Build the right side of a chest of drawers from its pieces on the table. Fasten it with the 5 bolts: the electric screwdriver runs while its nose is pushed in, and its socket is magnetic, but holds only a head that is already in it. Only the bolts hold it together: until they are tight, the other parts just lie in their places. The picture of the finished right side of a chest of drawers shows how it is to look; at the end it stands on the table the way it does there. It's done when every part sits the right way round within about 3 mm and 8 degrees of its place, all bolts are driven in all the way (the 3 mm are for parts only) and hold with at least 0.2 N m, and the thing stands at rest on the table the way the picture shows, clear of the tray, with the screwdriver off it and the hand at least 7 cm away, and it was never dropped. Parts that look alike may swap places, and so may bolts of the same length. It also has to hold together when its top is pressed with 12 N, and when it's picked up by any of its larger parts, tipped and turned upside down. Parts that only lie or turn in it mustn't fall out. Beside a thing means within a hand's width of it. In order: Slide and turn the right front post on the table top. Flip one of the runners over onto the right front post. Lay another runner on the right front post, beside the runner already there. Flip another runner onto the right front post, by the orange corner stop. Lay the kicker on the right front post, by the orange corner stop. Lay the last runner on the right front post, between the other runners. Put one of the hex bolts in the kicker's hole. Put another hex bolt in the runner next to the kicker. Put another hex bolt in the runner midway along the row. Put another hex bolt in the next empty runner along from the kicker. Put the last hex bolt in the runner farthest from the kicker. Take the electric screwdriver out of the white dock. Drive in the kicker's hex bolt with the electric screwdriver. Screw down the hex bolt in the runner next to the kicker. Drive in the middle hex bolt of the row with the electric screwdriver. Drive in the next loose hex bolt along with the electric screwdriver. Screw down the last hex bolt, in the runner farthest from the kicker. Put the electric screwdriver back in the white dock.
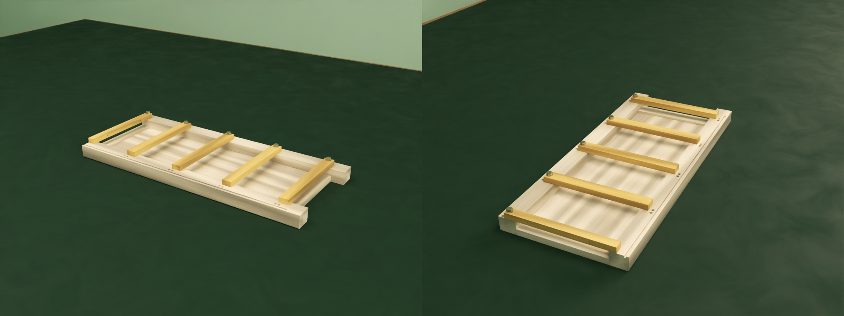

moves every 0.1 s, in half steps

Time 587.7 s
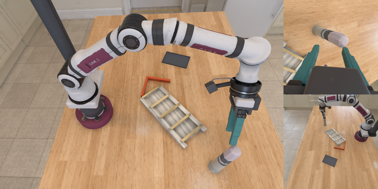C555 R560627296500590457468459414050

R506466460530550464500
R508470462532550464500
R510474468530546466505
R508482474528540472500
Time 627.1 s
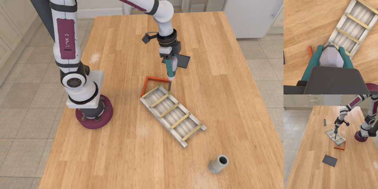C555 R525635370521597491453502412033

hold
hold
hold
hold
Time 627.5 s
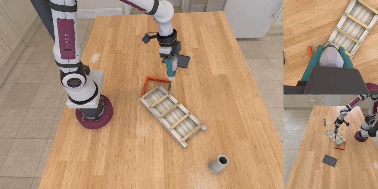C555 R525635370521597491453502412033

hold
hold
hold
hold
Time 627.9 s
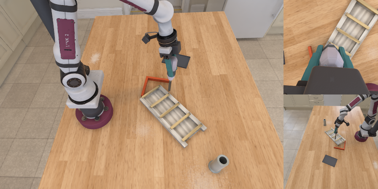C555 R525635370521597491453502412033

hold
hold
hold
hold
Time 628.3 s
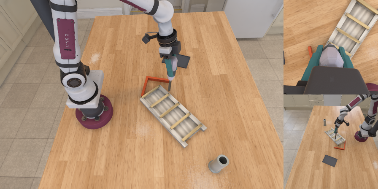C555 R525635370521597491453502412033

hold
hold
hold
hold
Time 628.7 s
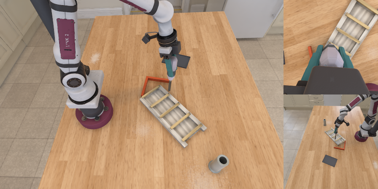C555 R525635370521597491453502412033

hold
hold
hold
hold
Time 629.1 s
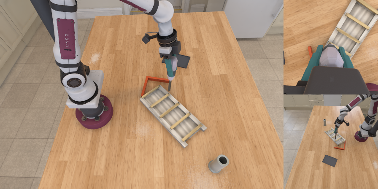C555 R525635370521597491453502412033

hold
hold
hold
hold
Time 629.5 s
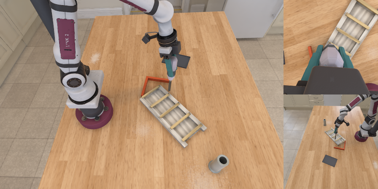C555 R525635370521597491453502412033

hold
hold
hold
hold
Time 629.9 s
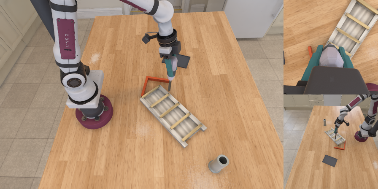C555 R525635370521597491453502412033

hold
hold
hold
hold
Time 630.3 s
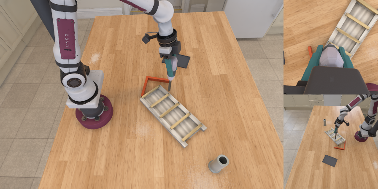C555 R525635370521597491453502412033

hold
hold
hold
hold
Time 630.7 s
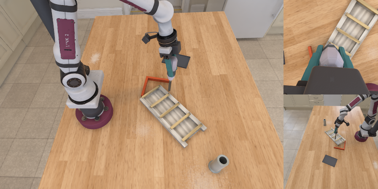C555 R525635370521597491453502412033

hold
hold
hold
hold
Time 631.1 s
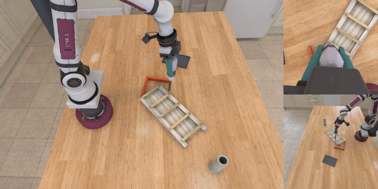C555 R525635370521597491453502412033

hold
hold
hold
hold
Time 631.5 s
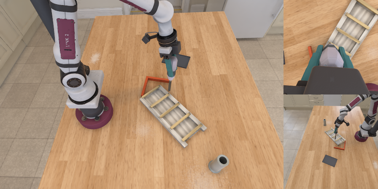C555 R525635370521597491453502412033

hold
hold
hold
hold
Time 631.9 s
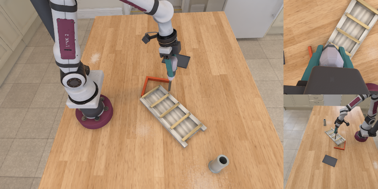C555 R525635370521597491453502412033

hold
hold
hold
hold
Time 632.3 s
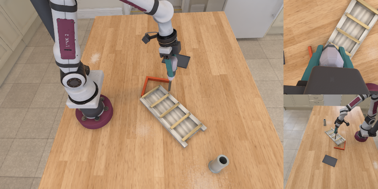C555 R525635370521597491453502412033

hold
hold
hold
hold
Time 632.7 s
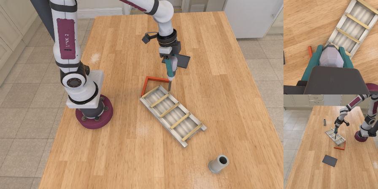C555 R525635370521597491453502412033

hold
hold
hold
hold
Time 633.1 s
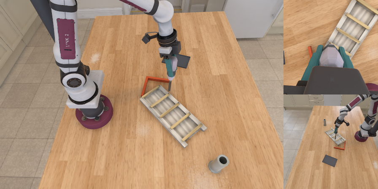C555 R525635370521597491453502412033

hold
hold
hold
hold
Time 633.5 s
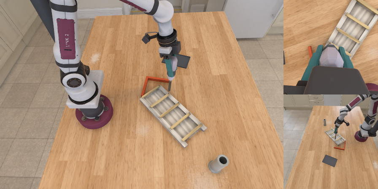C555 R525635370521597491453502412033

hold
hold
hold
hold
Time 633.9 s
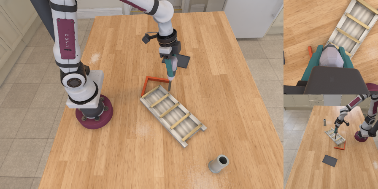C555 R525635370521597491453502412033

hold
hold
hold
hold
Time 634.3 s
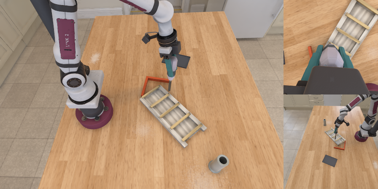C555 R525635370521597491453502412033

hold
hold
hold
hold
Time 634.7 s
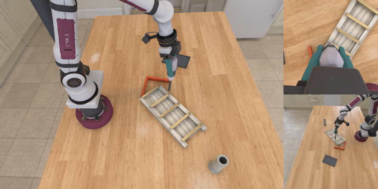C555 R525635370521597491453502412033

hold
hold
hold
hold
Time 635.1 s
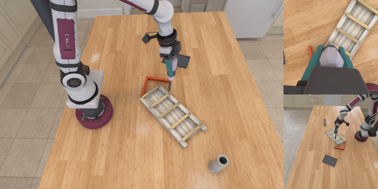C555 R525635370521597491453502412033

hold
hold
hold
hold
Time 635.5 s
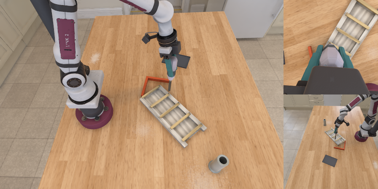C555 R525635370521597491453502412033

hold
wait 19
R500506500
R498520502
R498526504
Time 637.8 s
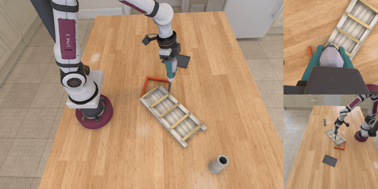C555 R525637370521597491453502412033

R498524504
R500514502
R500506500
hold
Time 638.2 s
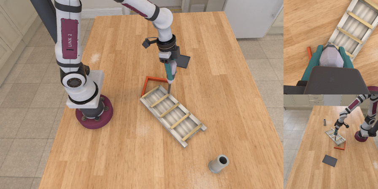C555 R525641370521597491453502412033

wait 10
R498500500
R498502500
R498502500
R500502500
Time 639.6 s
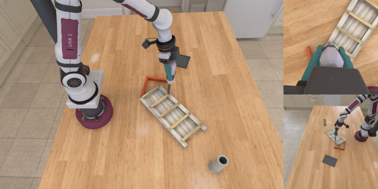C555 R525642370521597491453502412033

R500502500
hold
R500502500
hold
R500504500
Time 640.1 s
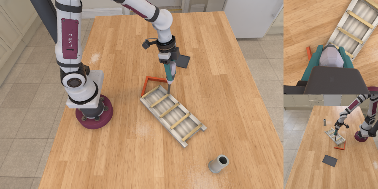C555 R525642370521597491453502412033

hold
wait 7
R500504500
R500506502
R500508502
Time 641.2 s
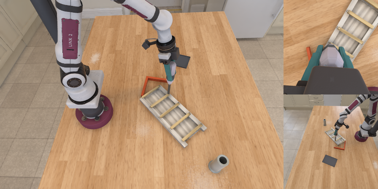C555 R525643371521597491453501412033

R500508500
R500508500
hold
hold
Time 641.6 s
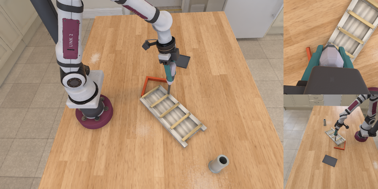C555 R525643371521597490453501412033

hold
hold
hold
R500506500
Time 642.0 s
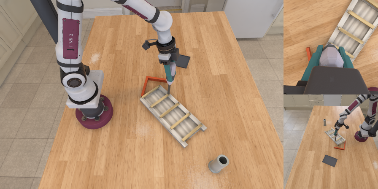C555 R525643371521597490453501412033

hold
hold
hold
R498506500
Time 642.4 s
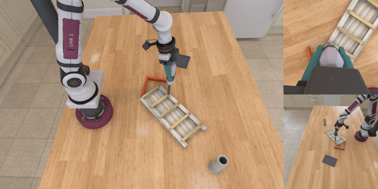C555 R525644371521597490453501412033

hold
hold
hold
R500506500
